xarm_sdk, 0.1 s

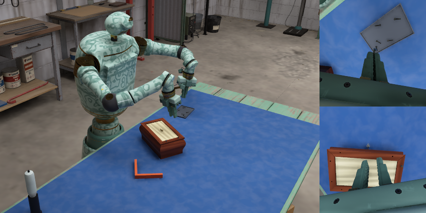R 572 -99 185, 12 19 -97, 98 -20 8, 18. L 446 233 132, -8 -15 -99, 66 73 -16, 2. Base. Camera 1427 -1550 1087, -48 75 -45, 83 55 2
right.set_servo_cartesian([572.3, -99.5, 184.8, 175.0, -12.1, 79.5])
right.set_gripper_position(141)
left.set_servo_cartesian([445.6, 233.0, 131.6, -170.6, 2.0, 138.5])
left.set_gripper_position(16)
base.move(0.0, 0.0, 0.0)

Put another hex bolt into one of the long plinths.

right.set_servo_cartesian([533.4, -67.7, 184.8, 175.2, -19.6, 73.9])
left.set_servo_cartesian([447.8, 206.0, 138.9, -165.2, -0.6, 152.1])
left.set_gripper_position(32)
